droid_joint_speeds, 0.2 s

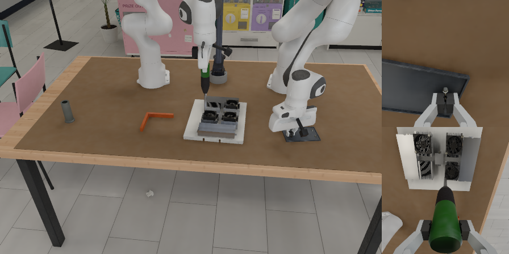R joints 6 -7 35 131 6 54 -53, 433 -27 295, -1 2 -100, 100 0 -1, 37. L joints -48 32 39 142 -60 23 -114, 498 347 23, 1 0 -100, 37 -93 1, 2. Camera 1746 107 939, -80 -12 -59, -13 99 -3

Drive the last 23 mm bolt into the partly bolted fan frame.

[0.00, -0.04, -0.02, -0.03, 0.02, 0.07, -0.02, 1.00, -0.33, -0.24, 0.39, 0.14, 0.47, 0.09, -0.29, 0.95]
